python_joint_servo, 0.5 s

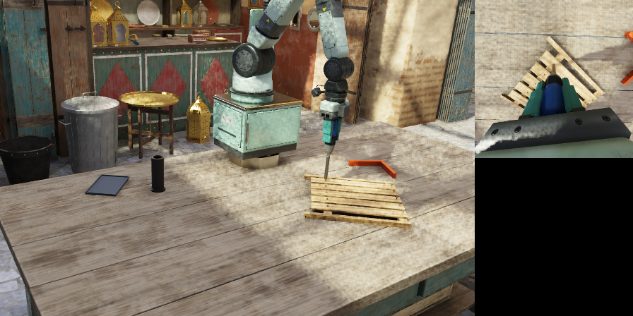R joints -19 26 -2 136 3 18 2, 313 66 172, 0 0 -100, -21 98 0, 32. Camera 1391 -1048 645, -77 54 -35, 56 83 4
arm.servo_j([-0.330, 0.452, -0.035, 2.380, 0.049, 0.310, 0.037])
arm.gripper.move(0.032)

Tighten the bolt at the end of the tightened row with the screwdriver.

arm.servo_j([-0.327, 0.464, -0.034, 2.382, 0.050, 0.298, 0.035])
arm.gripper.move(0.023)
